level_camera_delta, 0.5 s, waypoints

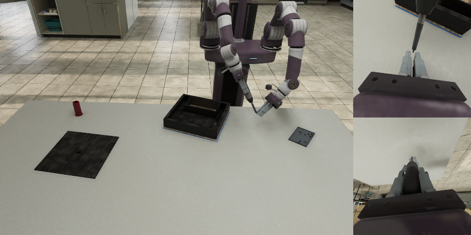R 365 638 1198, 48 87 -14, 12 9 99, 35. L 463 775 1176, -64 75 -15, -1 18 98, 10. Base. Camera 877, 0 56 83, 100 0 0

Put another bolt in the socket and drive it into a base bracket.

R472488493512524505490 L571512477471541469503 B500500500
